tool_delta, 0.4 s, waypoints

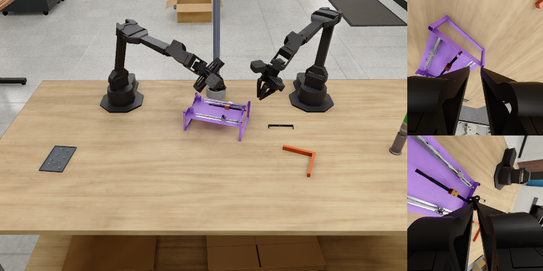R 71 738 1237, 64 72 28, 65 -70 31, 3. L 220 761 1193, -42 90 -7, 34 9 -93, 16. Camera 956, -1 63 78, 100 1 0

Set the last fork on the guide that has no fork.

R527501551534502450497 L586511519496523521501
